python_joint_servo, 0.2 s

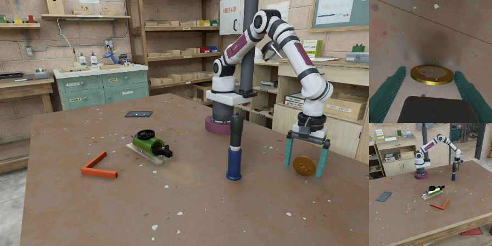R joints -80 51 85 -11 53 -131, 72 454 31, -4 -3 -100, -25 97 -2, 80. Camera 679 774 408, -48 -80 -35, -85 52 -3
arm.servo_j([-1.397, 0.891, 1.486, -0.197, 0.933, -2.281])
arm.gripper.move(0.080)

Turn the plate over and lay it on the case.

arm.servo_j([-1.505, 0.850, 1.590, -0.451, 0.798, -1.909])
